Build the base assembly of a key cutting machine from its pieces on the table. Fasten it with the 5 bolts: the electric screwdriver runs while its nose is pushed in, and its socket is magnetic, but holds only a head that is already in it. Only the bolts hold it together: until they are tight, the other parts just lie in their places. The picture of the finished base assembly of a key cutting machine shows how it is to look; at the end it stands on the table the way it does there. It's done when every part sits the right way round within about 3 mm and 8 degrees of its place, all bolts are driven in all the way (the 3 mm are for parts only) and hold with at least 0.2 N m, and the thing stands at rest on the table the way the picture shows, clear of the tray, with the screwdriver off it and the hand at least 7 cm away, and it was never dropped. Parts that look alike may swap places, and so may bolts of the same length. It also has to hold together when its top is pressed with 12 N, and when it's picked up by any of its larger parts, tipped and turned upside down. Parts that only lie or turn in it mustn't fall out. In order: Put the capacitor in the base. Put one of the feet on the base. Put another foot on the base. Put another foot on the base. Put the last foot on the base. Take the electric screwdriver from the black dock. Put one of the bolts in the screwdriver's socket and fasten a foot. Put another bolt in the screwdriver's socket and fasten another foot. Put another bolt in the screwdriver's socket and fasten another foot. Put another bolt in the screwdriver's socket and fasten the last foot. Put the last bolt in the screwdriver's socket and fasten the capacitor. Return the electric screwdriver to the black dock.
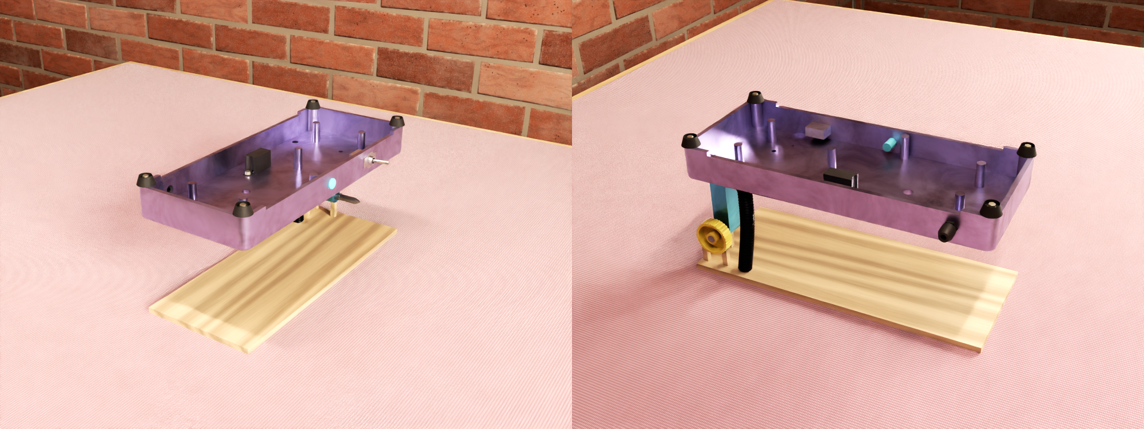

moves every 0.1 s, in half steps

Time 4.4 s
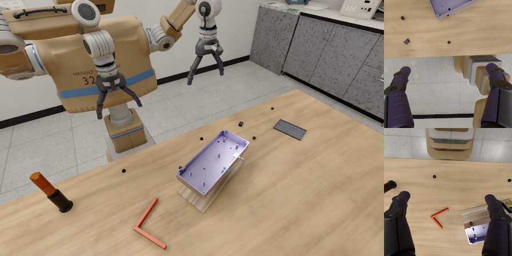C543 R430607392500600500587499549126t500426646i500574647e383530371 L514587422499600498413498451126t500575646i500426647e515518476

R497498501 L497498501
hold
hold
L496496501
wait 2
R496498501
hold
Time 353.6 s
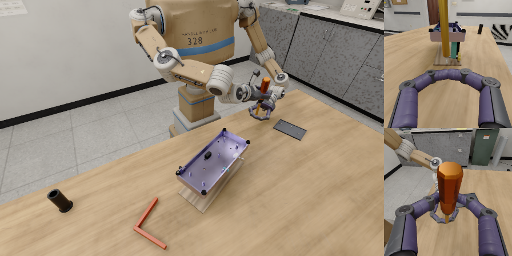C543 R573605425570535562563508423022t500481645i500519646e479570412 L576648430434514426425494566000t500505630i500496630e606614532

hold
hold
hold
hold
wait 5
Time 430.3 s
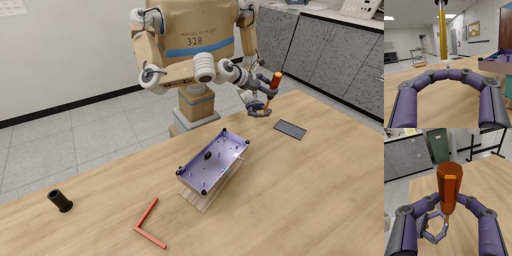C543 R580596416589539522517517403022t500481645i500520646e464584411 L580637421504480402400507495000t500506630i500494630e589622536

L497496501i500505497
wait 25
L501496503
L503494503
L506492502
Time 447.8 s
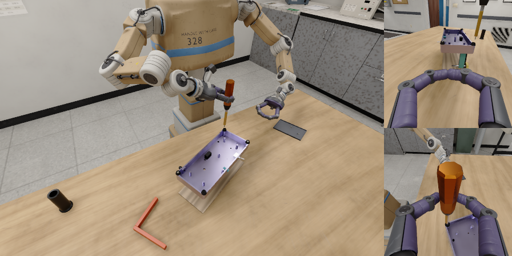C543 R534598405578546543549500413022t500481645i500519646e435573405 L581638421433514427425491566000t500506630i500494631e623596524

R501510503
R501508503
hold
R499498504
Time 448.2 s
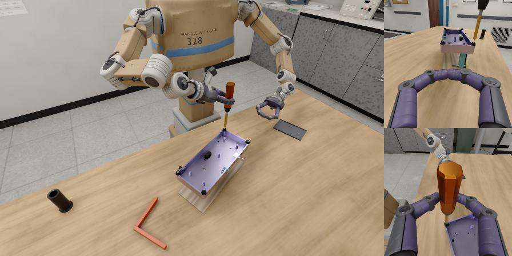C543 R534600405578546543549499413022t500481645i500519646e435574405 L581638421433514427425491566000t500506630i500494631e623596524

hold
hold
hold
hold
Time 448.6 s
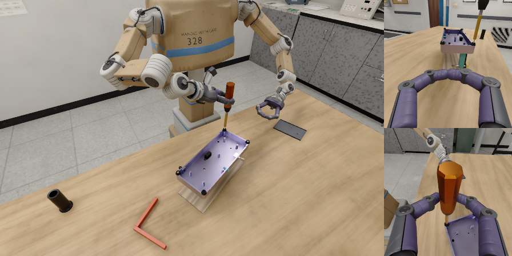C543 R534600405578546543549499413022t500481645i500519646e435574405 L581638421433514427425491566000t500506630i500494631e623596524

hold
hold
hold
hold
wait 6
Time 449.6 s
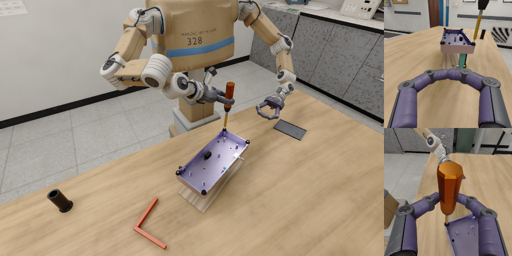C543 R534600405578546543549499413022t500481645i500519646e435574405 L581638421433514427425491566000t500506630i500494631e623596524

hold
hold
hold
hold
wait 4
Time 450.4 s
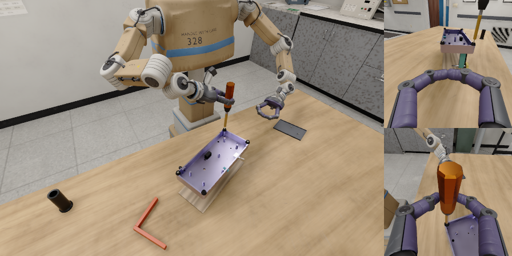C543 R534600405578546543549499413022t500481645i500519646e435574405 L581638421433514427425491566000t500506630i500494631e623596524

hold
R497496501
R497496501500498500500
R497498501
hold
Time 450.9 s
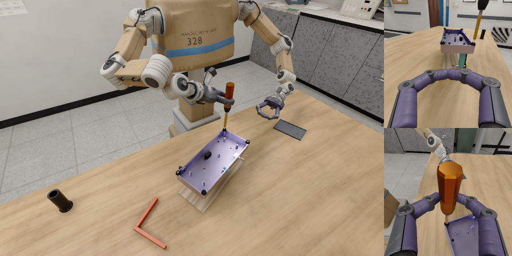C543 R534601405577546543549499413022t500481645i500519646e435573405 L581638421433514427425491566000t500506630i500494631e623596524

R499500502
hold
R499500504
R499500504
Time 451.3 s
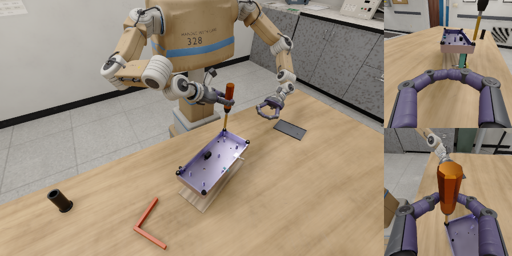C543 R534601405577546543549499413022t500481645i500519646e435574405 L581638421433514427425491566000t500506630i500494631e623596524

hold
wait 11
R495496503
hold
R495496503
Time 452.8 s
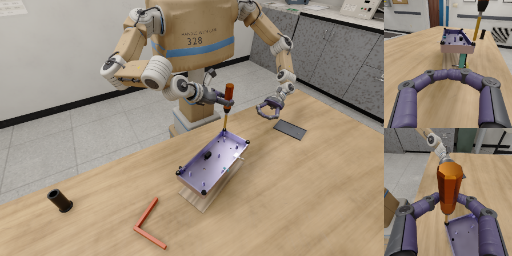C543 R534601405577546543549499413022t500481645i500519646e435574405 L581638421433514427425491566000t500506630i500494631e623596524

hold
R499498504
R501500504
hold
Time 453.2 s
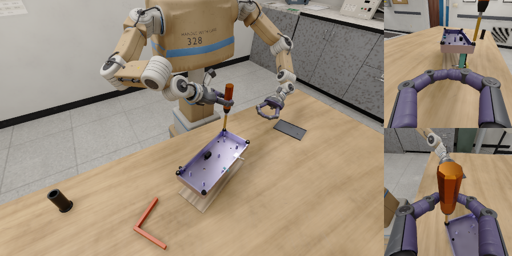C543 R534602405577546543549499413022t500481645i500519646e435574405 L581638421433514427425491566000t500506630i500494631e623596524

R499500504
hold
R497500503
hold
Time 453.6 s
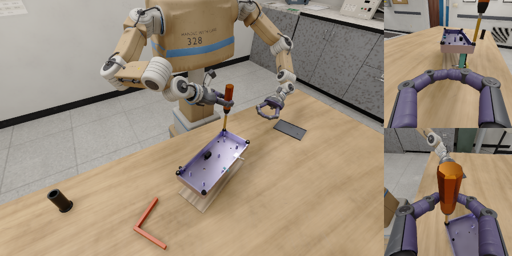C543 R534602405577546543549499413022t500481645i500519646e435574406 L581638421433514427425491566000t500506630i500494631e623596524

R499500502
hold
hold
hold
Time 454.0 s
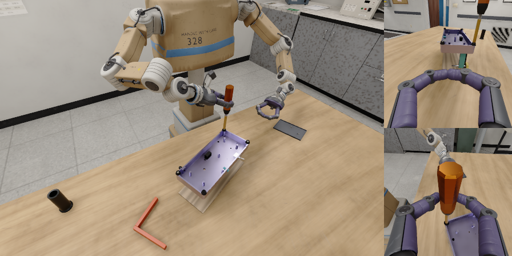C543 R534603405577546543549499413022t500481645i500519646e435574406 L581638421433514427425491566000t500506630i500494631e623596524

hold
hold
hold
hold
hold
hold
hold
hold
hold
hold
R499498504
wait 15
R499500502
R499502502
R499506504
